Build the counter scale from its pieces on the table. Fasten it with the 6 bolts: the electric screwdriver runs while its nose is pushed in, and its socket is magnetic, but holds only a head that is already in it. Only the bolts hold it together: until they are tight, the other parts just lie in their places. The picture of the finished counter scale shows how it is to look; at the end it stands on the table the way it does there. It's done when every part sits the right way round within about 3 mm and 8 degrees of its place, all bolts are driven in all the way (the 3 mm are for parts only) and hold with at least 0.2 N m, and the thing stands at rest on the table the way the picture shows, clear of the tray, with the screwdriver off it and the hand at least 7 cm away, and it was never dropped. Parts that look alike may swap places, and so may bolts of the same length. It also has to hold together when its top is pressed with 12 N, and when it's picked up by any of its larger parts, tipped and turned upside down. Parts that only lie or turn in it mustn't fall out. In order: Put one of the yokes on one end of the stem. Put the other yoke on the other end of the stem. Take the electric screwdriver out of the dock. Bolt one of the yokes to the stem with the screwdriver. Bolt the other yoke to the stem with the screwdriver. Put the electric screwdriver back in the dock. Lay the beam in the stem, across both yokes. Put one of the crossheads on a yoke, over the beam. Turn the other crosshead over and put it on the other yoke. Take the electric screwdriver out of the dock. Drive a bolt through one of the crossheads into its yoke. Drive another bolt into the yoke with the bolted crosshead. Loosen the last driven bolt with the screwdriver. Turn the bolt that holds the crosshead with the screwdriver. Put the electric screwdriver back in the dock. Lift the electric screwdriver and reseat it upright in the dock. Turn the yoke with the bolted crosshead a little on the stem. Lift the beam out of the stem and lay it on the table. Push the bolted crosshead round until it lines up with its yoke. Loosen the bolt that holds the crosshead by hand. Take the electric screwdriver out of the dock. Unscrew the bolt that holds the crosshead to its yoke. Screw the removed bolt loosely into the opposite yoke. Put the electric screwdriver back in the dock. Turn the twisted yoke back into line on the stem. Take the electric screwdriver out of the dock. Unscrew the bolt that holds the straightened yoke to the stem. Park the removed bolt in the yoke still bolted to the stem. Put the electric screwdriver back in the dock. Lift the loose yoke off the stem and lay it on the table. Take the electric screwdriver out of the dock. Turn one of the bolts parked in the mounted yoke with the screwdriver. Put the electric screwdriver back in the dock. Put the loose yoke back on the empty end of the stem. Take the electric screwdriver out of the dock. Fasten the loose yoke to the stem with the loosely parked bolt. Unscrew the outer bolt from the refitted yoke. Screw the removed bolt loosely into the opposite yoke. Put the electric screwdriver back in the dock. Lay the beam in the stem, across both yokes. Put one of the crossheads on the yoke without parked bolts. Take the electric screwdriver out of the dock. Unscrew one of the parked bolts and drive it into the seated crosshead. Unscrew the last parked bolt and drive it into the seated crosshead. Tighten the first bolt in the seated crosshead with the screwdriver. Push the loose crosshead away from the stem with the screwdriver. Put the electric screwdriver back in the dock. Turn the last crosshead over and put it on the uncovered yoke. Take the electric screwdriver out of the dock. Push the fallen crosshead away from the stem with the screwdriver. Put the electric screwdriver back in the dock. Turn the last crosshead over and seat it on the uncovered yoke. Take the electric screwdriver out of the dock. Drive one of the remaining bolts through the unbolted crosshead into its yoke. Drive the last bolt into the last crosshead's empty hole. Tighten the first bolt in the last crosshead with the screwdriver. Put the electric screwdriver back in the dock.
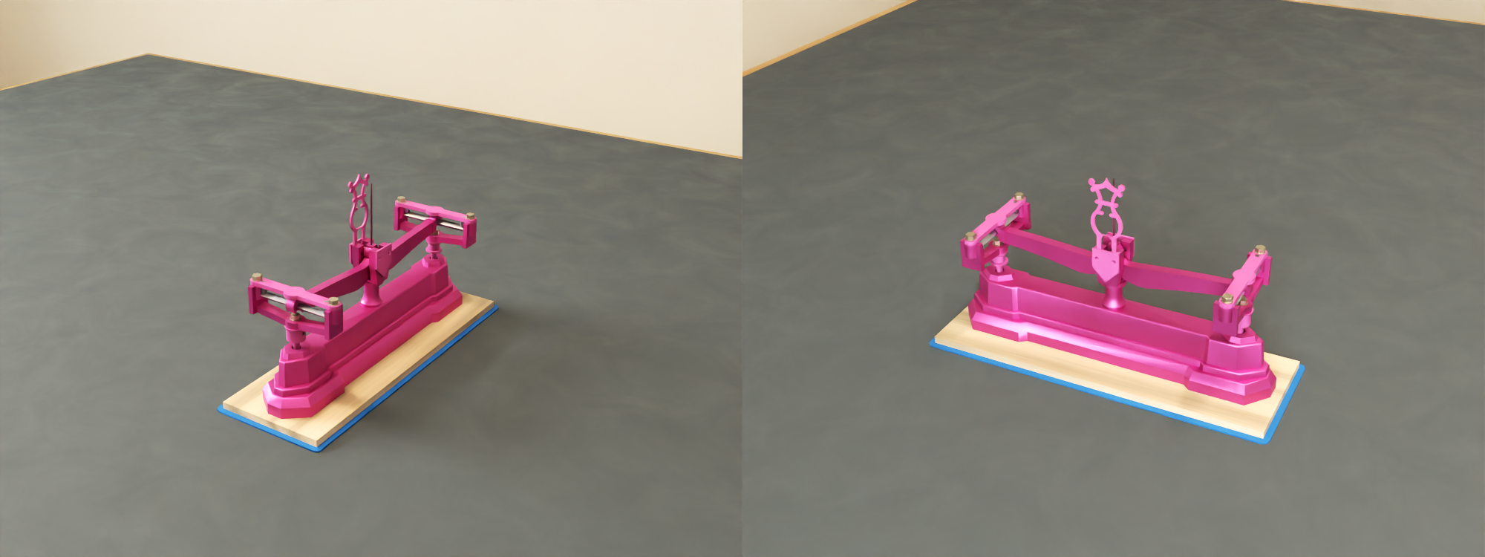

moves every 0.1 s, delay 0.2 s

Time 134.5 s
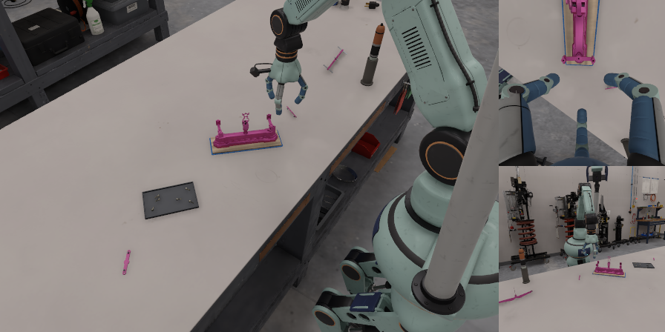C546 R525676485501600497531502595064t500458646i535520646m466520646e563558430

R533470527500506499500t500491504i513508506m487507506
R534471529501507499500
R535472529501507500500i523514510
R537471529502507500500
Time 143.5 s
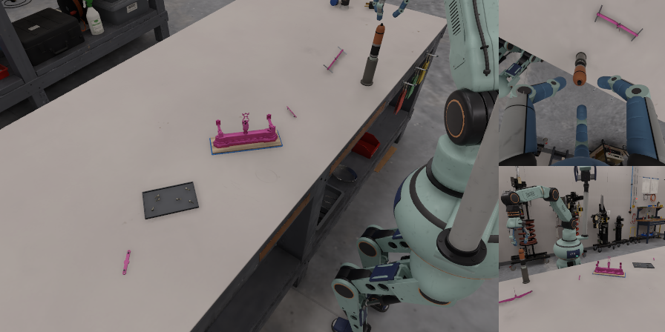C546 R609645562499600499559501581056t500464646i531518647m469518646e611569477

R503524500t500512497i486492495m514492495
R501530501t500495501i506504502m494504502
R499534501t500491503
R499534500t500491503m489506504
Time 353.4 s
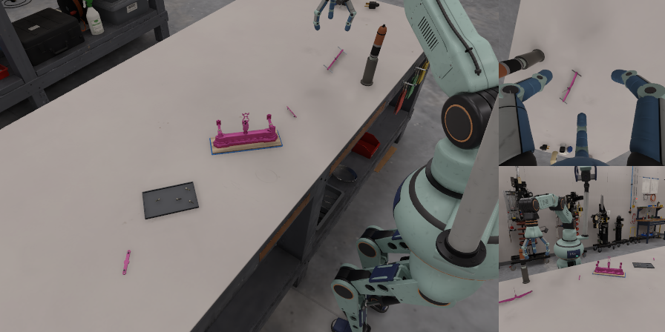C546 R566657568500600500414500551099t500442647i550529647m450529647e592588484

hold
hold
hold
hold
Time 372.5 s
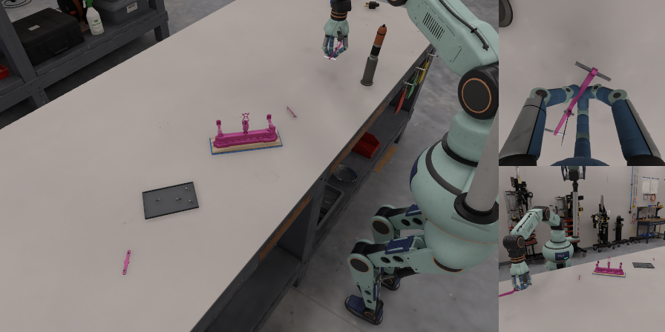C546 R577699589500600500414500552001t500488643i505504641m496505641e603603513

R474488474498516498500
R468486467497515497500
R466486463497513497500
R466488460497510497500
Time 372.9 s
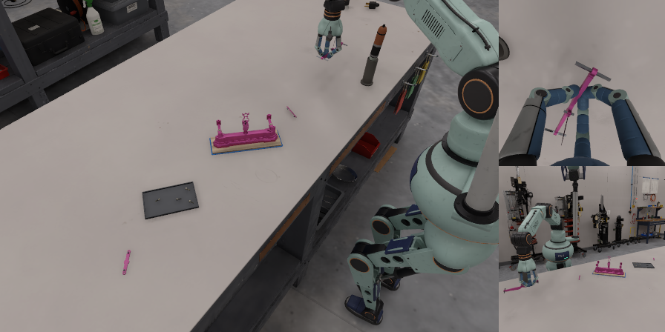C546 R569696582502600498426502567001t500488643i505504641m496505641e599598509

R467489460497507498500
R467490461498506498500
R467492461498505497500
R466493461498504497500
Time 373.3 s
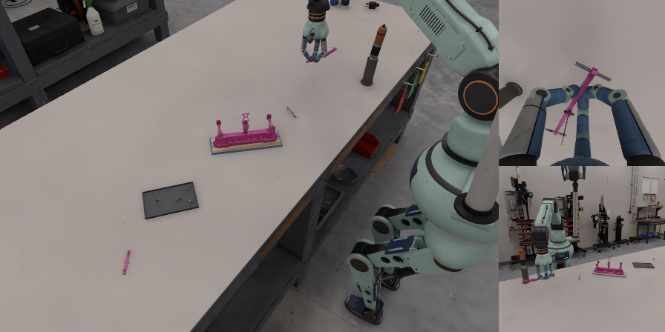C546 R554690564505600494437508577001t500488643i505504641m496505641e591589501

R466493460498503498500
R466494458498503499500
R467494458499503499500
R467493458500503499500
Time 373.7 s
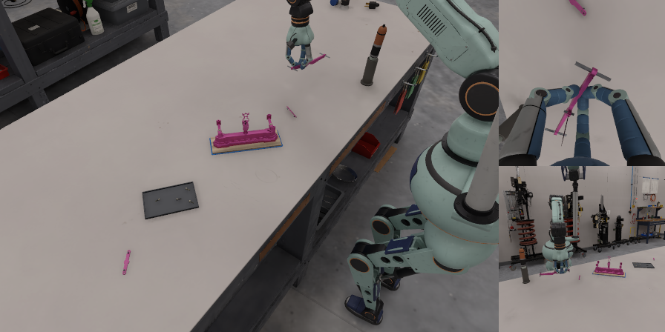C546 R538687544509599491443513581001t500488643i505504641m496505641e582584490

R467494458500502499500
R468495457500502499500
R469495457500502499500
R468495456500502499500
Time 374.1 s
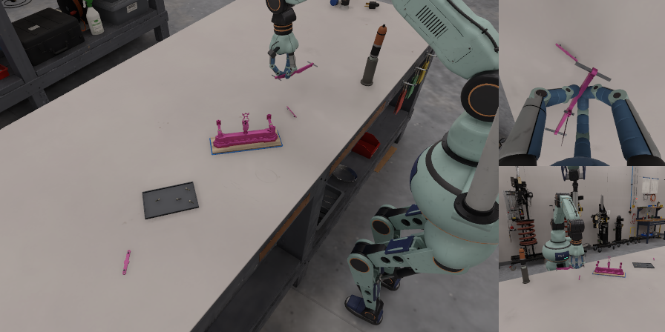C546 R525684527510599491447513583000t500488643i505504641m496505641e577582483

R467496457501503500500
R467497459501504501500
R467496460501505501500
R466496460502506501500
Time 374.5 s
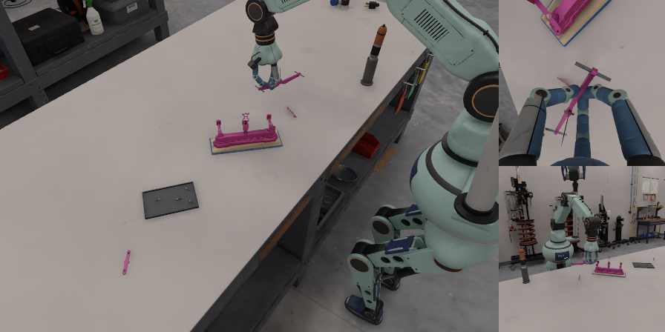C546 R509682506511599492451512586000t500488643i505504641m496505641e569581471

R466497461503509501500
R466499461503512501500
R469503467503515501500
R474506474503517501500
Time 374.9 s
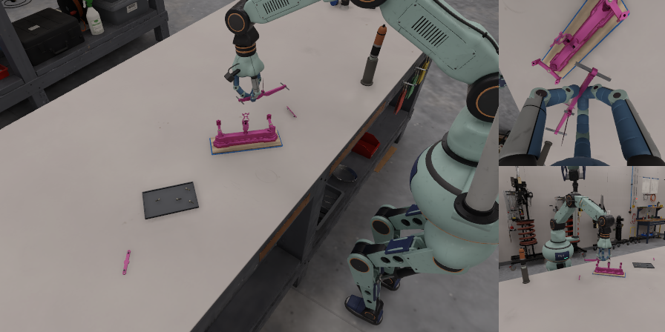C546 R496681491509599494459509591000t500488643i505504641m496505641e564583464

R482508482502515501500
R489510489502512501500
R495511493501508501500
R498509495
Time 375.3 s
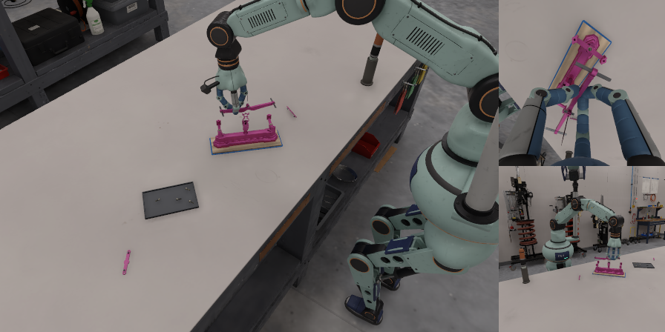C546 R485684478507600497483504598000t500488643i505504641m496505641e558590457

R500507496
R501505498500500500500
R501503499
hold
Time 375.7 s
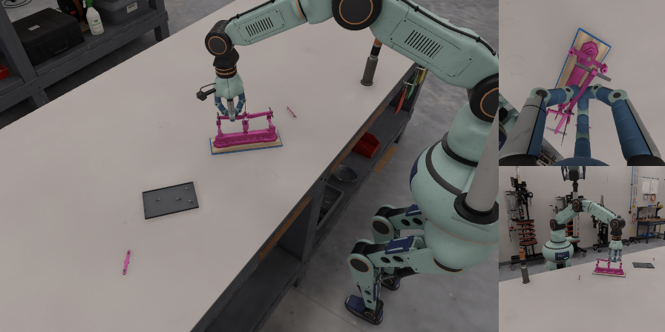C546 R484688476507600497488504599000t500488643i505504641m496505641e557591457

hold
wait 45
R500501499
R500501498500500499500
R500502498
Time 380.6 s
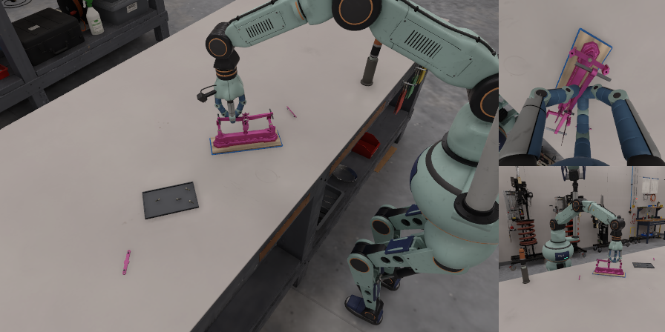C546 R484689476507600497488504599000t500488643i505504641m496505641e557591456

R499502498500500499500
R499501498
R500501498
hold
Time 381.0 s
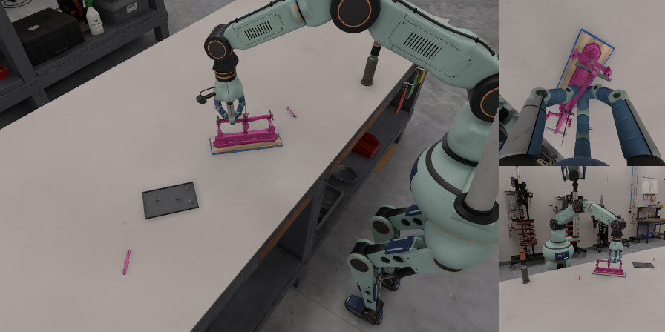C546 R484689475508600497488504599000t500488643i505504641m496505641e556592456

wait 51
R500500500
R500501500
R500503500
R500504500
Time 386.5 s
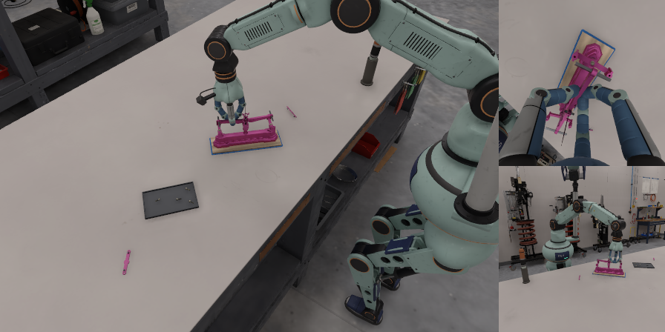C546 R484690474508600497488504599000t500488643i505504641m496505641e556593456

R500505500
R500505499
R500505499
R500505500
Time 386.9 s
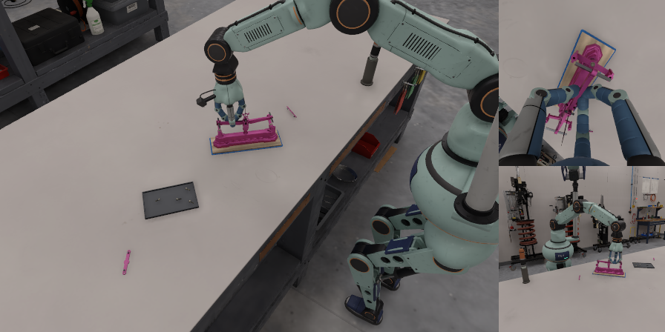C546 R484692474508600497488504599000t500488643i505504641m496505641e556594456

R500505501
R500505501
R500505500
R500505500
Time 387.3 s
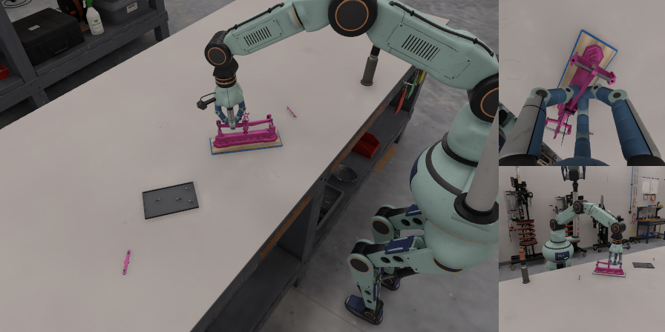C546 R484694474508600497488504599000t500488643i505504641m495505641e555595456

R500504500
R500503500
hold
hold
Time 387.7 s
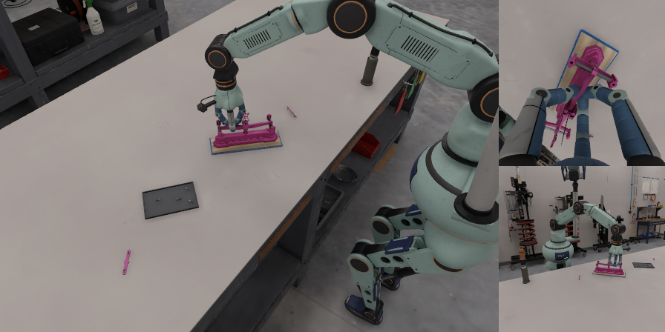C546 R484696474508600497488504599000t500488643i505503641m495505641e555596456

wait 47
Rt500521487i477486481m522485481
Rt500520488i479487482m520486482
Rt500513493i486492490m513491490
Rt500502499i497498499m503498499
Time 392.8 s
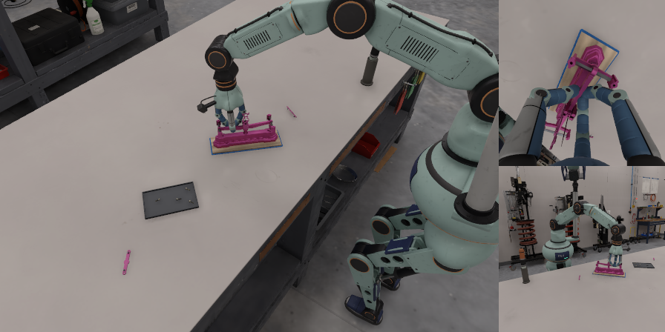C546 R484696474508600497488504599001t500488643i505504641m495505641e555596456

R500500501t500499500i501501500m499501500
R500500502t500497500i503501500m497502500
Rt500497499i503502499m497502499
R499500501
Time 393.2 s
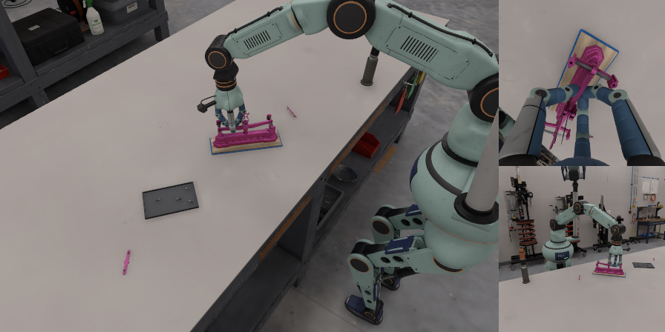C546 R484696474508600497488504599004t500486644i507504642m494506643e555596456

hold
R500499500i503501501
R500497500
R500493500i503502501
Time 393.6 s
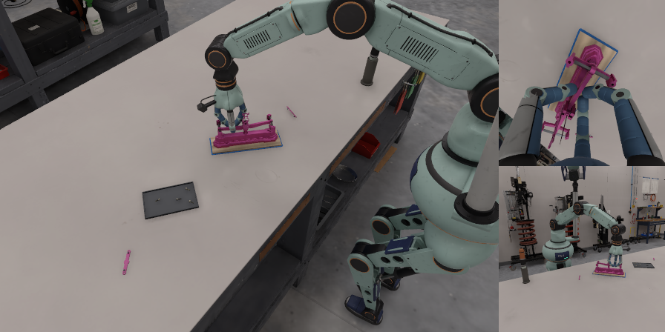C546 R484696475508600497488504599009t500483643i507505640m491507642e555596457

R500490500t500496501i508504503m495502502
R501486501t500495503i508505504m492503504
R502482501t500494503i509505504m489504504
R504480500t500495502i506503503m492504503
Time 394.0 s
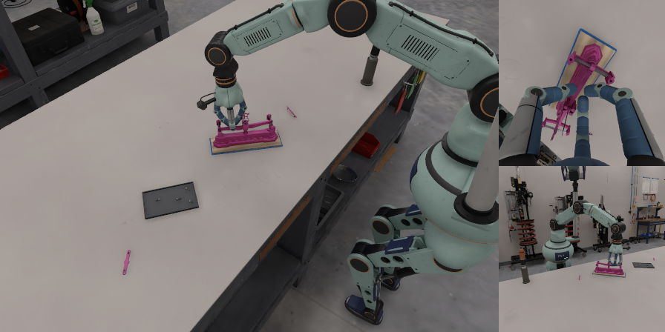C546 R484693475508600497488504599013t500482643i512507642m490508642e555595456

R504479500t500495501i506503502m493503502
R503479500
R503482500t500497500i503502500m496502500
R503488500i502501500m498501500
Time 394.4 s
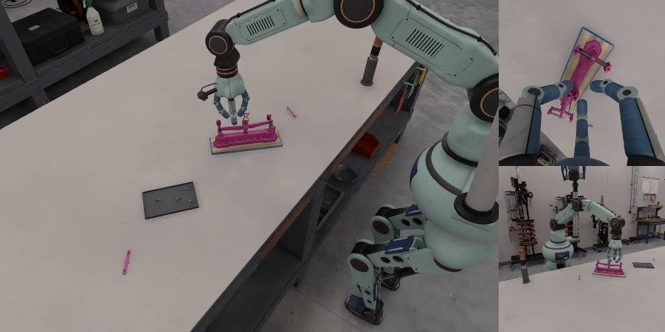C546 R485684475508600497488504599034t500474647i522512647m479513647e558588456

R501492501
hold
R500500500
hold
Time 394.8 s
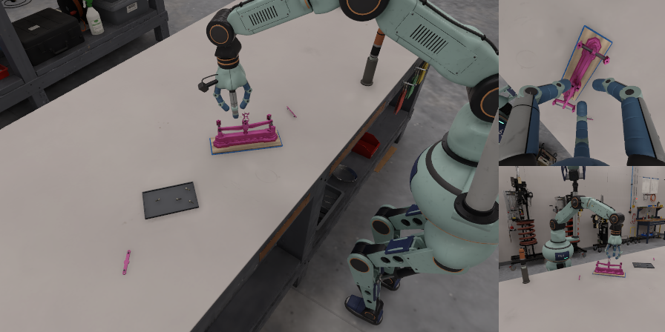C546 R486679475508600497488504599039t500472647i524514647m476514647e560585456

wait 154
Rt500498501i502501501m498501501
Rt500488503i511506503m489506503
Rt500471504i527516504m473516504
Rt500457501i539522501m461522501
Rt500461497i535520496m465520496
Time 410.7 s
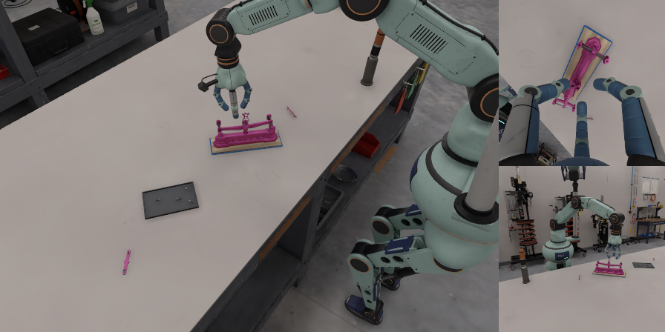C546 R486679475508600497488504599055t500464649i530517649m470517649e560585456

Rm478513495
Rt500489497
hold
hold
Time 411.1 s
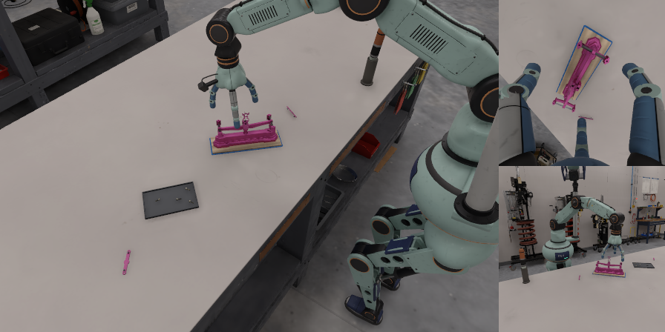C546 R486679475508600497488504599140t500422648i567539648m433539648e560585456

Ri501501500
Rt500501500
Rt500501500
Rt500504500i496498500m503498500
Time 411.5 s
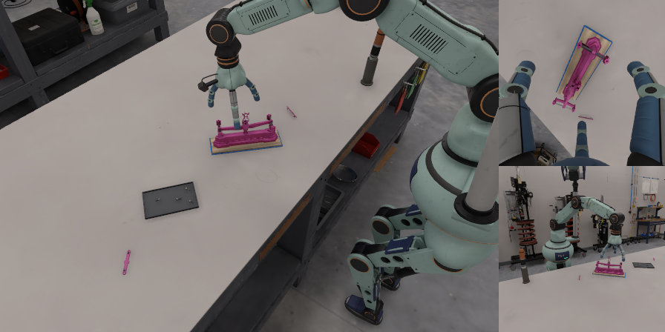C546 R486679475508600497488504599142t500418647i571541646m429541647e560585456

R504500503500501500500t500512500i489494500m510494500
R509500507t500512500i490494500m510494500
R518501514499501501500t500509500i491494500m509495500
R526502520499502501500t500506500i490494500m509495500
R533504526500503501500t500505500i490494500m509495500
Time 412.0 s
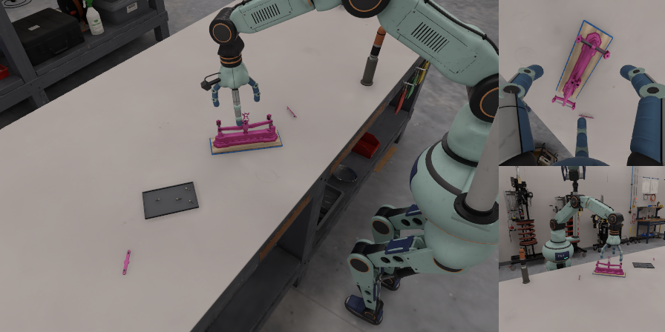C546 R490679479507600496489504599122t500431647i559534647m440535647e562582458

R538506529500503501500t500505500i490495500m509495500
R540508531500504502500t500507500i490495500m509495500
R540511532501504502500t500508500i490494500m509495500
R539514531501504501500t500508499i490494498m509494499
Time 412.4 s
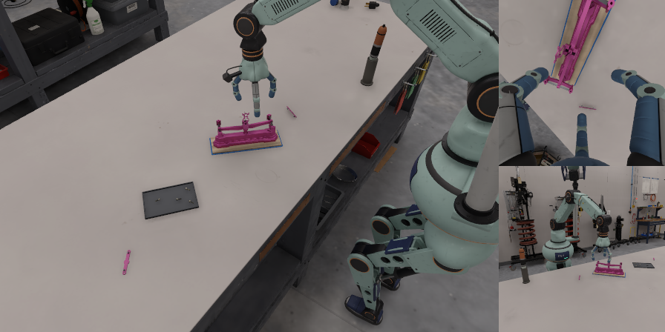C546 R506682491504600496494504600099t500438647i547527647m451528647e571574464

R539516529501505501500t500508500i490494494m510494497
R539518528502505501500t500508500i490494490m510494493
R538520528502505501500t500508500i489494488m512493487
R535521526502504501500t500511495i490494492m511494489
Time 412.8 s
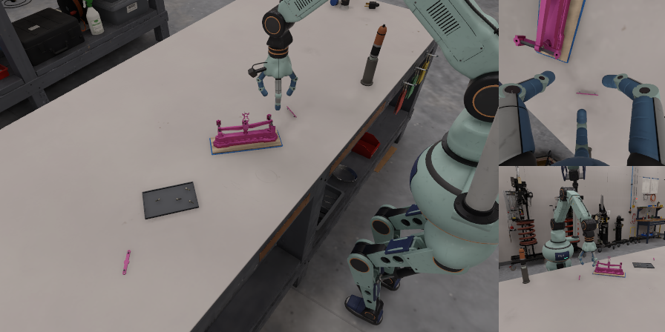C546 R523689505502600497501503600071t500449647i533519641m464521644e578570470

R530520522502504501500t500512491i491495496m510495493
R521514515t500512489i493496499m508495498
R513509510501502500500t500512490m505497499
R507505505t500509495m503498500
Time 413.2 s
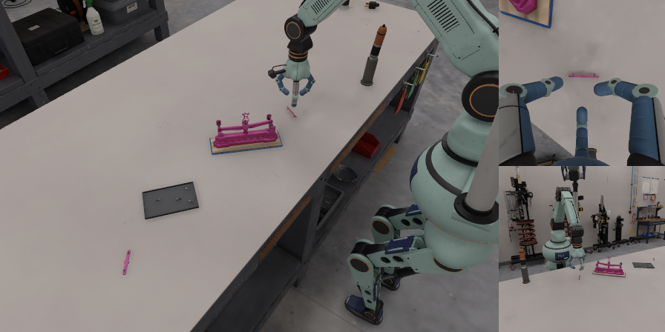C546 R536697514500600499507501600043t500464638i522513633m477514633e582571476

Rt500507498
Rt500505500
Rt500497501i499499499m502499499
Rt500499501i500500499m501500500
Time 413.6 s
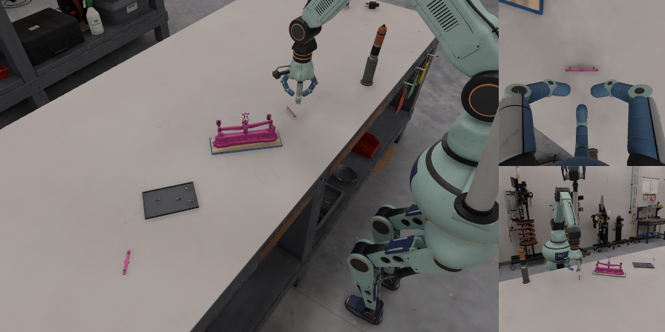C546 R538698516500600500508500600032t500474633i520512633m480512633e582571477

Rt500503499i501500500
Ri501500501
Rm499500500
hold
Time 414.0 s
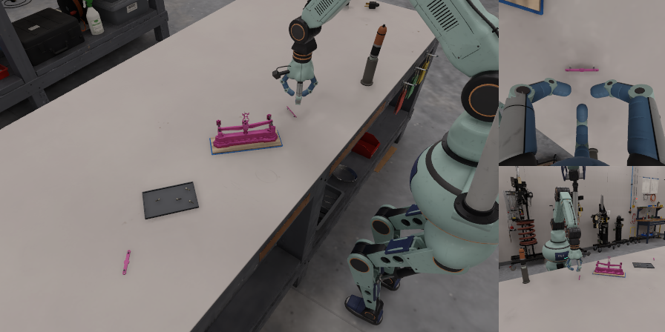C546 R538698516500600500508500600030t500476633i520511633m481512633e582571477

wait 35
R499502500
R496506498
R493511496
R489516494
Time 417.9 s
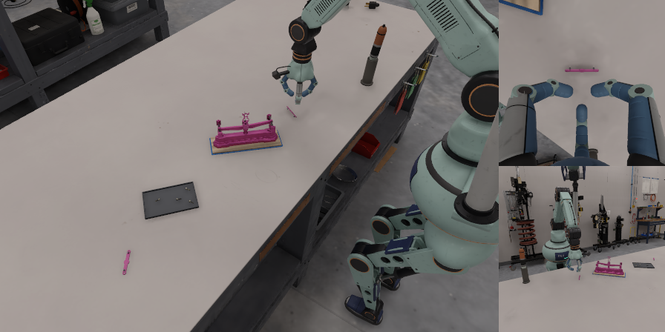C546 R537700515500600500508500600030t500477632i520511633m480512633e581572478

R488518494
R489519494
R491517495
R493514497
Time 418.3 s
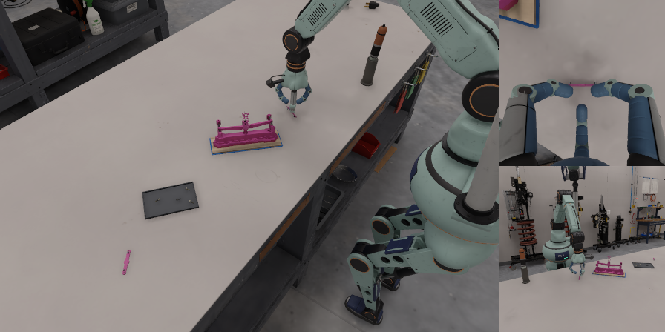C546 R533706513500600500508500600030t500477632i520511633m480512633e578576478

R495509499
R495505498
R495502497
R494501497
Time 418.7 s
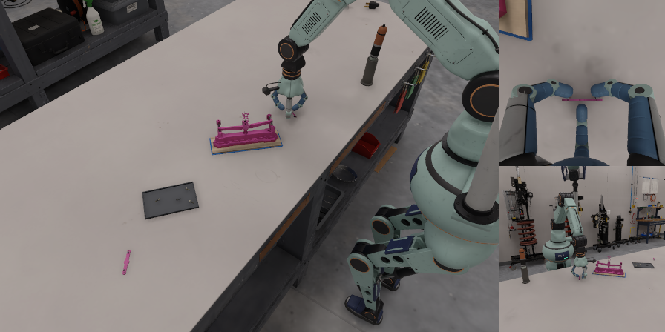C546 R530712512500600500508500600030t500477632i520511633m480512633e574582479

R494499498
R496497498
R497494499
R498490499
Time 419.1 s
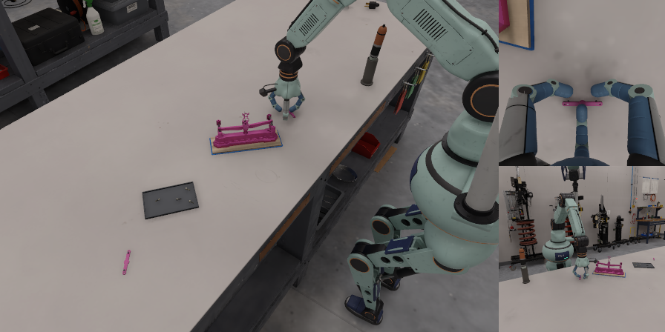C546 R528711511500600500508500600030t500477632i520511633m480512633e573582478

R499488499
R500489500
R500491500
hold
